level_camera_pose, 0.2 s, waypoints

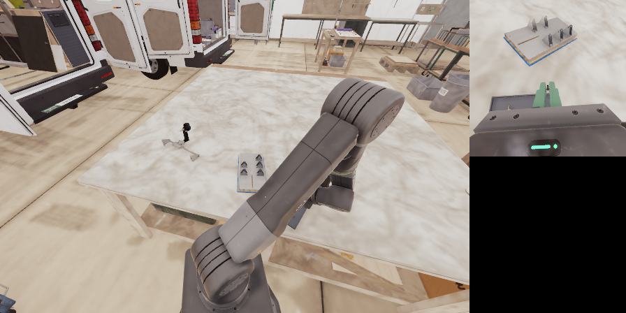R 258 666 486, -44 64 63, 65 -26 72, 6. Base. Camera 735, 0 68 73, 100 0 0
R565667372456564563565474572006 B500500500

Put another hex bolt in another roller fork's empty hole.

R563659377449561560532449580008
